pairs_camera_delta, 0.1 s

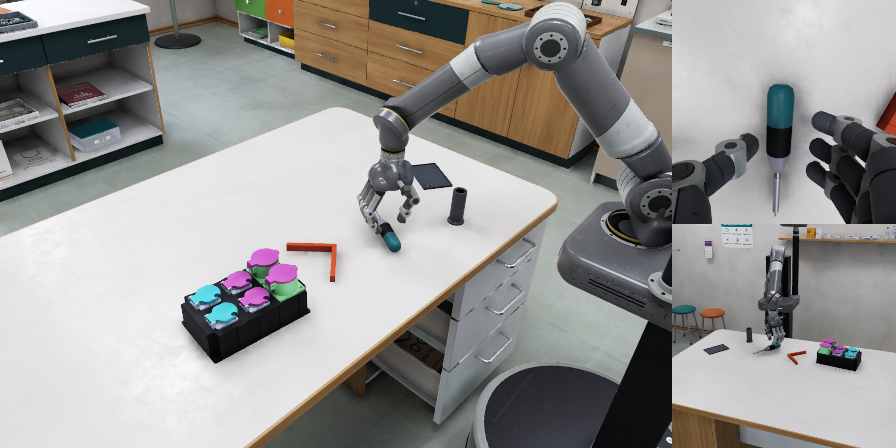R 136 -16 1492, -1 82 57, -97 14 -21, 53, tips 0 -39 176, 30 37 178, 0 38 178, -30 37 178. Base. Camera 915, 1 -82 -57

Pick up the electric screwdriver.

position x=+2 y=+3 z=+2 grip=+1 thumb thumb_x=+0 thumb_y=-1 thumb_z=+0 index index_x=+0 index_y=+0 index_z=+0 middle middle_x=+0 middle_y=+0 middle_z=+0 ring ring_x=+0 ring_y=+0 ring_z=+0
